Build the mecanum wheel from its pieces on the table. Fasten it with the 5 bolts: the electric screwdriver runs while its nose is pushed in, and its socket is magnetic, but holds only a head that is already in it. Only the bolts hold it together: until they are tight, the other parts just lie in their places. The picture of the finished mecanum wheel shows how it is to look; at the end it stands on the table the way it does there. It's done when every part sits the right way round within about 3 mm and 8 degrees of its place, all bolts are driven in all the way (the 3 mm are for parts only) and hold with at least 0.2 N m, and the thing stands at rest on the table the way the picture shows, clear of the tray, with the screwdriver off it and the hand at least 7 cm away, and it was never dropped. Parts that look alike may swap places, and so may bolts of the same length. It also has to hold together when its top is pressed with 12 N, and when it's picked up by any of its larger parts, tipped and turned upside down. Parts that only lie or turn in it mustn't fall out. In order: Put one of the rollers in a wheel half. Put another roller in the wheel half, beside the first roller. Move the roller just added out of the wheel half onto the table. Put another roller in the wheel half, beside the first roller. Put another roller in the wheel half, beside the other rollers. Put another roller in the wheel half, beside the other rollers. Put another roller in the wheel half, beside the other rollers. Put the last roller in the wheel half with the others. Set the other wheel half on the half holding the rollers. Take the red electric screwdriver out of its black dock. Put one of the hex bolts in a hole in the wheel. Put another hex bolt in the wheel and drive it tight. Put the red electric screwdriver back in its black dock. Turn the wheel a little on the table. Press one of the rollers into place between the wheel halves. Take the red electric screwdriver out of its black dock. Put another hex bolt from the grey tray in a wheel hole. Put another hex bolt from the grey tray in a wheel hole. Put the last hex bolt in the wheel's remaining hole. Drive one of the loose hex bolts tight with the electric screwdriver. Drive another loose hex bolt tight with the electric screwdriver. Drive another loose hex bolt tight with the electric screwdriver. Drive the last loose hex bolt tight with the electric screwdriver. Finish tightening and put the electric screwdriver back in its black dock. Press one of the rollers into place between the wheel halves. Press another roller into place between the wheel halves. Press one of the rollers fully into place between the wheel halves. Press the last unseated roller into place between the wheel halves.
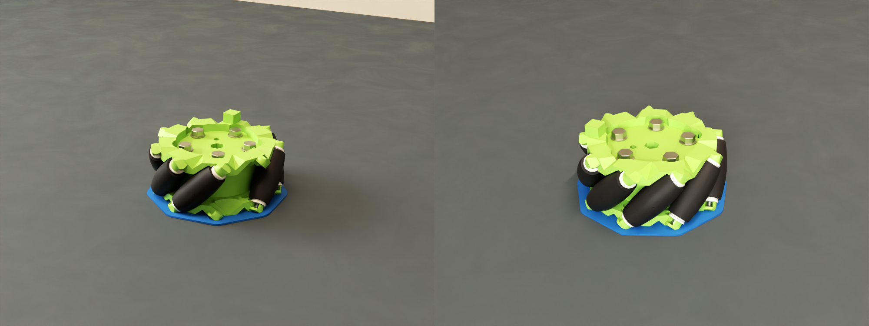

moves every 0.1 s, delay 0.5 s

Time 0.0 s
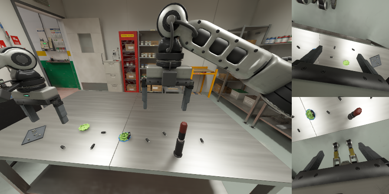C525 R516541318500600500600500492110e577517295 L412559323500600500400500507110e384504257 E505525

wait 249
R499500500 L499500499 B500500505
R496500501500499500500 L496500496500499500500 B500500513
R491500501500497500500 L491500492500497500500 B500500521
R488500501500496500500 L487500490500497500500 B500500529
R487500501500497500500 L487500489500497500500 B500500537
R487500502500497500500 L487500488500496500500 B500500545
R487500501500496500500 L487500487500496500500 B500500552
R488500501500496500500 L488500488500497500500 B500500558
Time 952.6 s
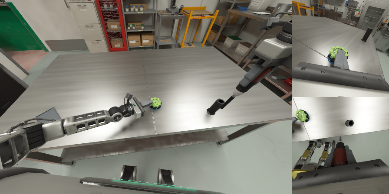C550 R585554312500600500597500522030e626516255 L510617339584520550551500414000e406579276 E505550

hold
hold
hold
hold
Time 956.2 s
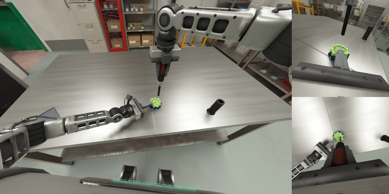C550 R518575347501600500599499512030e574518302 L510619339584521550551500414000e407578277 E505550

R500502500
hold
hold
hold
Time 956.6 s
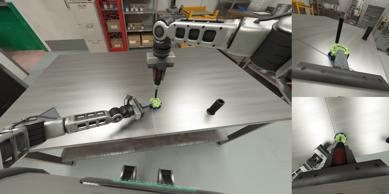C550 R516581348500600500599500512030e572520303 L510619339584521550551500414000e407578277 E505550

hold
hold
hold
hold
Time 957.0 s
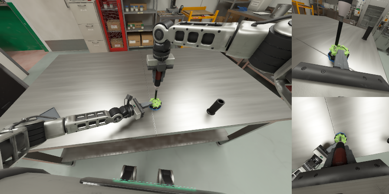C550 R516583348500600500599500512030e572521303 L510619339584521550551500414000e407578278 E505550

hold
hold
hold
hold
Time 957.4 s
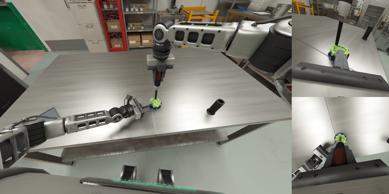C550 R516583348500600500599500512030e572521303 L510619339584521550551500414000e407578278 E505550

hold
hold
hold
hold
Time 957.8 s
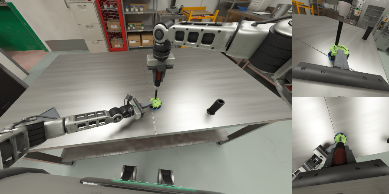C550 R516583348500600500599500512030e572521303 L510619339584521550551500414000e407578278 E505550

hold
hold
hold
hold
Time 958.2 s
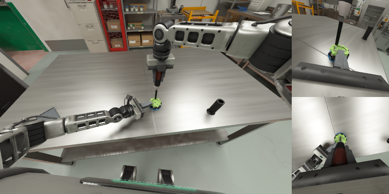C550 R516583348500600500599500512030e572521303 L510619339584521550551500414000e407578278 E505550

hold
hold
hold
hold
